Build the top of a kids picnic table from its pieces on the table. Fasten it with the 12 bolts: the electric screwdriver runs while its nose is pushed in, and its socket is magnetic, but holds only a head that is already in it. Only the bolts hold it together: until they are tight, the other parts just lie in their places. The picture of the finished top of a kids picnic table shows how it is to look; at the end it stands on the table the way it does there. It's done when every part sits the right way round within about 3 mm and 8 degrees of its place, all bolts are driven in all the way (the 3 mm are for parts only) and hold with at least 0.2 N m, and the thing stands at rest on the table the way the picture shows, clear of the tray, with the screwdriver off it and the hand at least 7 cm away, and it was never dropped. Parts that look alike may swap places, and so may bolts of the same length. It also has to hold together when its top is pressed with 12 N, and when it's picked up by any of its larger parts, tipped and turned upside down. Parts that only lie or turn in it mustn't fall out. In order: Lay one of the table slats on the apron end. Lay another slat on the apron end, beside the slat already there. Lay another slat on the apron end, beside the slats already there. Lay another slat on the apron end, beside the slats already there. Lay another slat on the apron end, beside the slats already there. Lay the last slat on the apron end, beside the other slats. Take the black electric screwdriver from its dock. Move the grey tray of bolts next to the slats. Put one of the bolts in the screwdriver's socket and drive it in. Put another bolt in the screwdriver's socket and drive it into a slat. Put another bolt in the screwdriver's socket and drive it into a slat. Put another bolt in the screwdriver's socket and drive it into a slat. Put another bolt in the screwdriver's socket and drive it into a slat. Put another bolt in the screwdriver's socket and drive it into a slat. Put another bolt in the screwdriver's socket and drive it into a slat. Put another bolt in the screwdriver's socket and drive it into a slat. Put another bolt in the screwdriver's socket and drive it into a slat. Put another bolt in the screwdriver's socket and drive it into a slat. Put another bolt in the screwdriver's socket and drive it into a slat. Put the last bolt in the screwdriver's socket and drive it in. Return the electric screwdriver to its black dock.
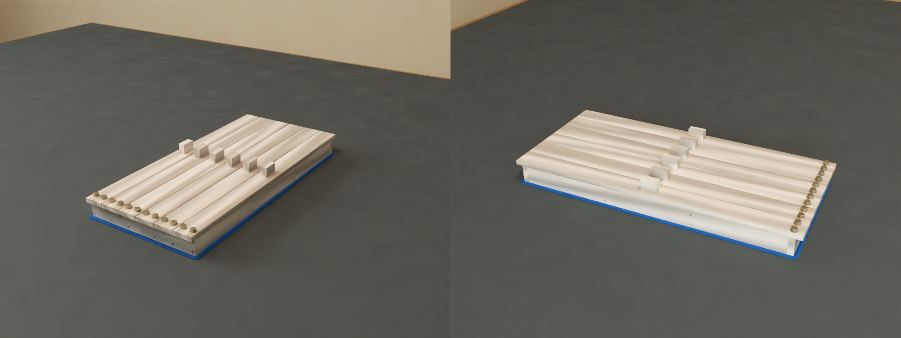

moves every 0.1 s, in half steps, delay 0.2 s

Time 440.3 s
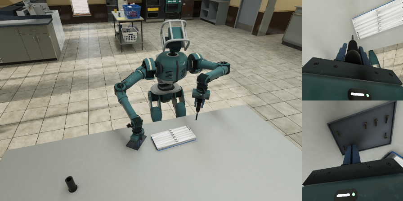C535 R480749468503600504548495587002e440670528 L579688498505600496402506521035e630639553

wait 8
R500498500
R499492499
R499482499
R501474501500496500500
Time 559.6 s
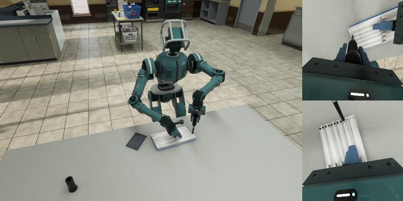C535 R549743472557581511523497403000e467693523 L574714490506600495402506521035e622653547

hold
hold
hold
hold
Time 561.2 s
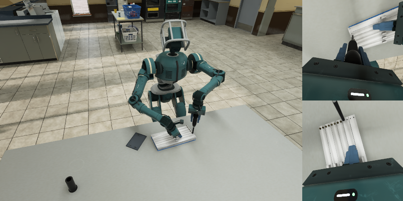C535 R549742472557581511523497403000e467693523 L574714490505600495402506521035e622653547

L501514501
hold
hold
R501504499 L500514503
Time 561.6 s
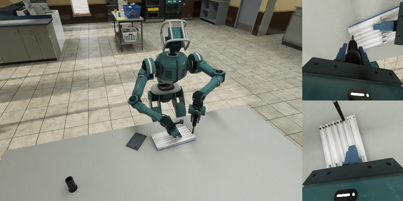C535 R549742473557581511523497403000e467693523 L574715490505600495402506521035e623653547

R500508500
R499514501
R497514503 L501514501
R497512503
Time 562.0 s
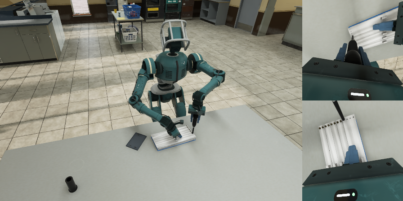C535 R549743473557581511523497403000e467694523 L574715490505600495402506521035e623653547

R499508501
R497510503 L501514501
hold
hold
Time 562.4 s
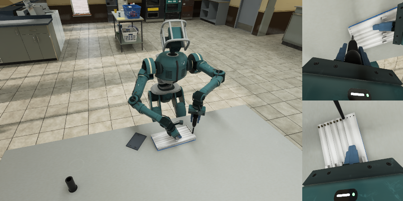C535 R548745473558581511523496403000e467694524 L574715490505600495402506521035e623653547

hold
L501514501
hold
hold
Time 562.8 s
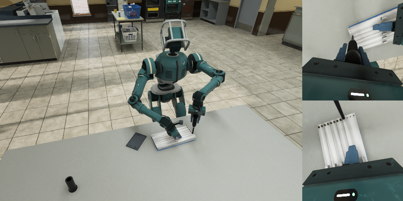C535 R548745473558581510523496403000e466694524 L574715490505600495402506521035e623653547

L501514501
hold
hold
L500514503
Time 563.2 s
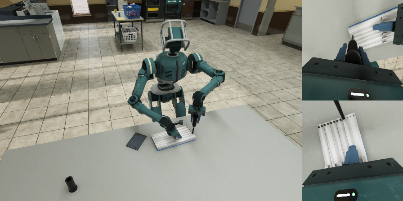C535 R548745473558581510523496403000e466694524 L574715490505600495402506521035e623653547

hold
L501514501
hold
L501514501
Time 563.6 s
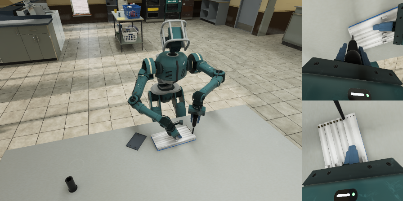C535 R548745473558581510523496403000e466694524 L574715490505600495402506521035e623654548

hold
hold
hold
hold
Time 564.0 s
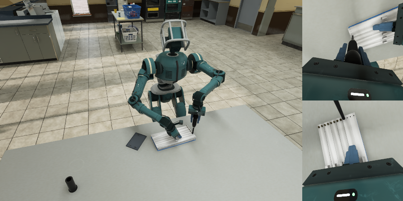C535 R548745473558581510523496403000e466694524 L574716490505600495402506521035e623654547

hold
hold
hold
hold
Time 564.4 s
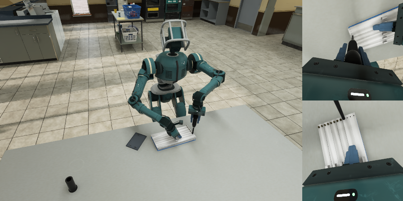C535 R548745473558581510523496403000e466694524 L574716490505600495402506521035e623654547

hold
hold
hold
hold
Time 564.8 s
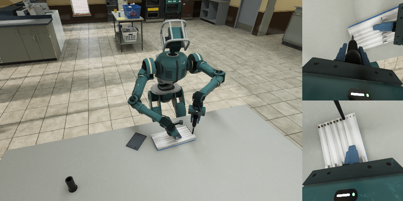C535 R548745473558581511523496403000e466694524 L574716490505600495402506521035e623654547

hold
hold
hold
hold
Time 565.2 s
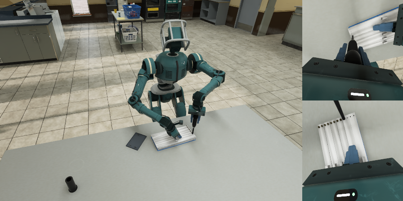C535 R548745473558581511523496403000e466694524 L574716490505600495402506520035e623654547

hold
hold
hold
hold
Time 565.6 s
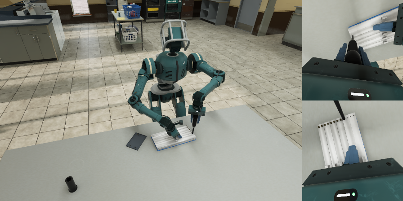C535 R548745473558581511523496403000e466694524 L574716490505600495402506521035e623654547

hold
hold
hold
hold
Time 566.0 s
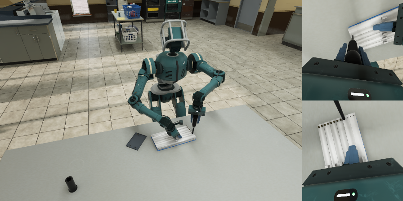C535 R548745473558581511523496403000e466694524 L574716490505600495402506521035e623654547

hold
hold
hold
hold
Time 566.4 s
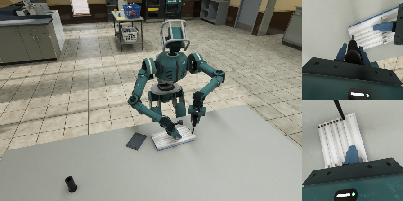C535 R548745473558581511523496403000e466694524 L574716490505600495402506521035e623654547

hold
hold
hold
hold
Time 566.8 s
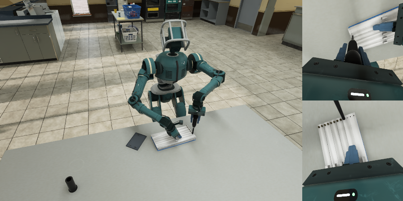C535 R548745473558581511523496403000e466694524 L574716490505600495402506521035e623654547

hold
hold
hold
hold
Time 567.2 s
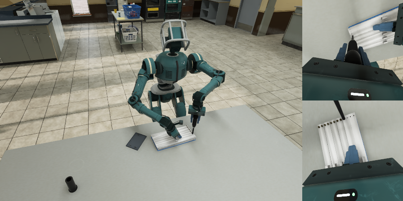C535 R548745473558581511523496403000e466694524 L574716490505600495402506521035e623654547

hold
hold
hold
hold
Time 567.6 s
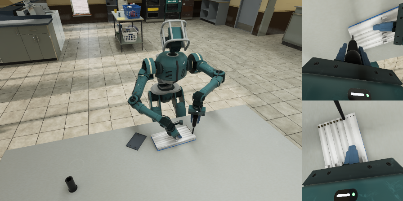C535 R548745473558581511523496403000e466694524 L574716490505600495402506521035e623654547

hold
hold
hold
hold
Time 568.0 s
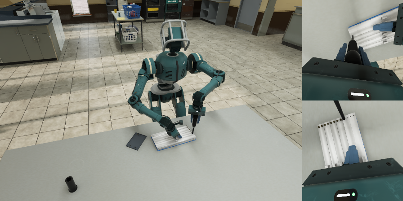C535 R548745473558581511523496403000e466694524 L574716490505600495402506521035e623654547

hold
hold
hold
hold
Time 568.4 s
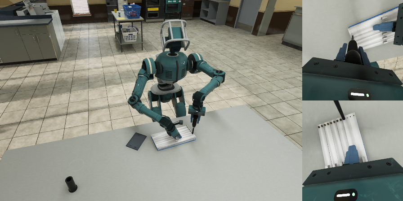C535 R548745473558581511523496403000e466694524 L574716490505600495402506521035e623654547

hold
hold
hold
hold
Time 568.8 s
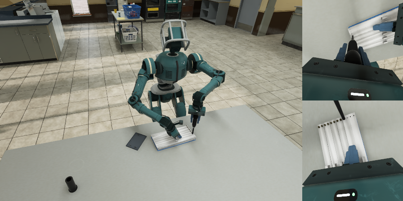C535 R548745473558581511523496403000e466694524 L574716490505600495402506521035e623654547

hold
hold
hold
hold
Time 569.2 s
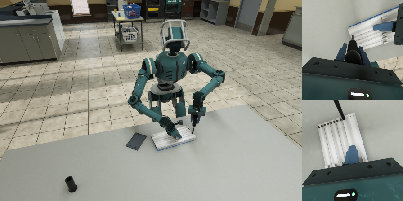C535 R548745473558581511523496403000e466694524 L574716490505600495402506521035e623654547

hold
L500508500
L500504500
L500500500
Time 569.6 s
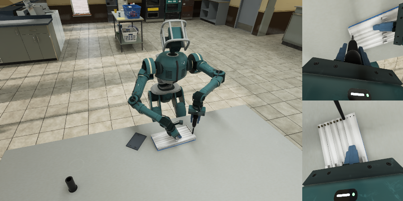C535 R548745473558581511523496403000e466694524 L574716490505600495402506521035e623654547

L500494500
R499510501 L500484500
R499506501 L500474500
R499498501 L501458501
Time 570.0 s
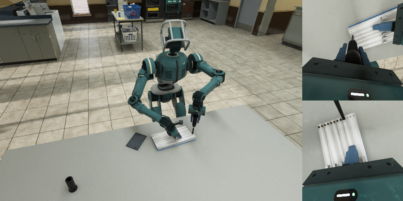C535 R548745473558581511523496403000e466694524 L574715490505600495402506521035e622653547

R497488500 L503456503
R497474500503504503500 L506448511
R490468502506512506514 L509442520
R480474503514524511509 L513434524
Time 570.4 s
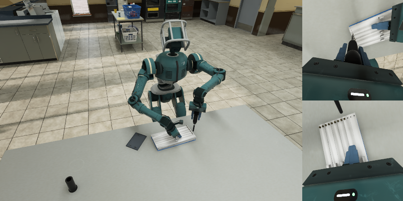C535 R548743473557581511523497403000e466694523 L574707490505600496402506521035e623650548

R466484504524540515500 L513434527
R452494507533556520500 L512440525
R444502510537570524500 L510452521
R439506509539576526500 L507468515
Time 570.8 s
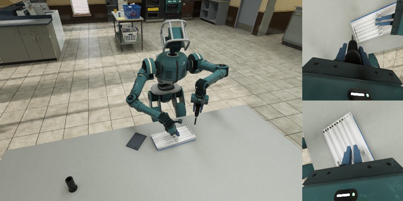C535 R541739475552585510500511401008e462691523 L577694495505600496402506521035e627643551

R438506507539578526500 L506482508
R439506509537580524500 L502492504
R439506509536582526500
R437506509535584525500
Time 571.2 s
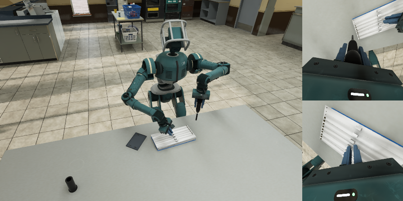C535 R526740481541591508445532423008e454688526 L579688498505600496402506521035e630640553

R437506509530584523500
R437506509528584523500
R437506509528586523500
R438506510525586521500
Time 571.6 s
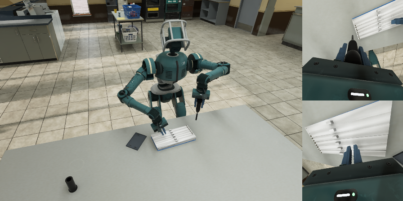C535 R513739487530595508408531477008e446685529 L578688498505600496402506521035e630639553

R438506510522586521500
R438506510519588521500
R438506510517590519500
R437506509515590519500e471480519
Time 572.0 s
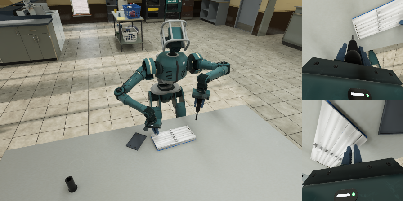C535 R503739492520597509410515541008e439683534 L578688498505600496402506521035e630639553

R437506509513590518500
R438504507510590518500
R437504509509590517500
R437504509506590517500
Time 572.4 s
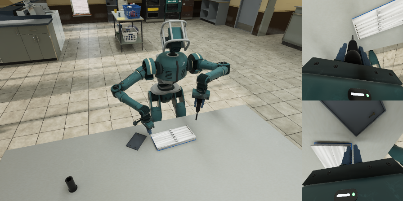C535 R494739495513599508454499589008e432679538 L578688498505600496402506521035e630640553

R439504509505586515500
R448504508502578513500
R456504505500564511500
R470504505499544507500
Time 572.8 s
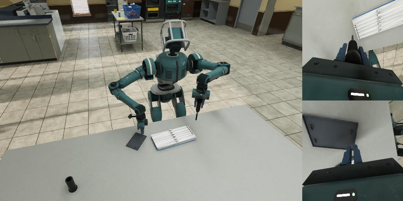C535 R485740494506600506516493599008e427676543 L578688498505600496402506521035e630640553

R483502503499524504500
hold
R500500500500502500500
hold
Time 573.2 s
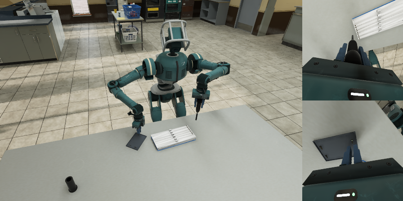C535 R480741494502600504543496590008e425675546 L578688498505600496402506521035e630640553

R500500500
L500498500
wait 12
R500504500
R500510500
R499520501500502500500
